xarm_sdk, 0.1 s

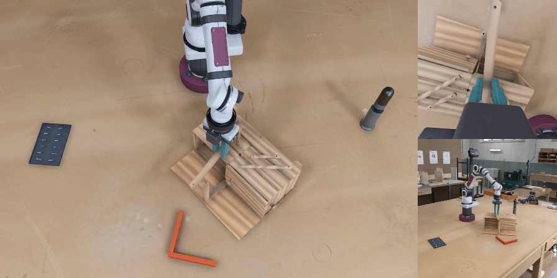R 395 -1 164, 0 -1 -100, -68 -73 1, 15. Camera 879 -82 1090, -49 5 -87, 13 99 -1
arm.set_servo_cartesian([394.6, -1.1, 163.5, 179.6, -0.1, -43.2])
arm.set_gripper_position(161)

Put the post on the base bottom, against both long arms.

arm.set_servo_cartesian([398.0, 33.2, 159.7, 180.0, 0.2, -51.4])
arm.set_gripper_position(0)
